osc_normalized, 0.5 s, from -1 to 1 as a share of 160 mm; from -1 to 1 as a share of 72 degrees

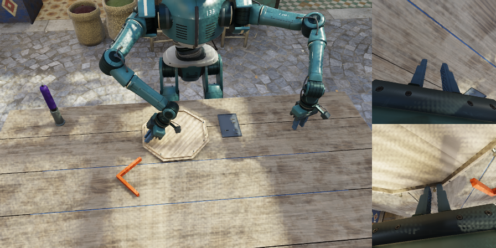R 446 -250 36, -2 -54 -84, 100 2 -4, 13. L 494 421 113, 0 0 -100, 34 -94 0, 30. Base. Camera 1289 -153 1064, -66 6 -75, 9 100 0

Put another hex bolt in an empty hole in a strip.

[-0.070, 0.363, 0.168, 0.156, 0.010, -0.001, 0.56, 0.000, 0.000, 0.000, 0.000, 0.000, 0.000, 0.46, 0.000, 0.000, 0.000]
